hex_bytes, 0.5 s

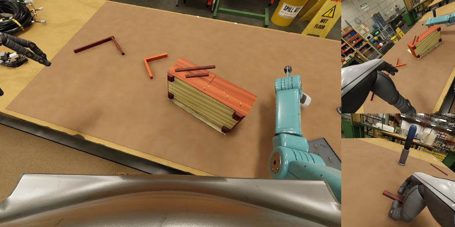R 539 580 361, 18 91 38, 91 0 -42, 13, tips 17 27 106, 17 67 108, 6 43 74. L -354 272 244, 11 99 -9, -60 0 -80, 96, tips 15 12 123, 21 -106 124, 4 -106 125. Base. Camera 1341, 0 89 46, 100 0 0

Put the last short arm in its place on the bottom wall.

7EE7FB836800800800DED800800800800800800800800800800800800800800800000800800800800800800800800800800800800
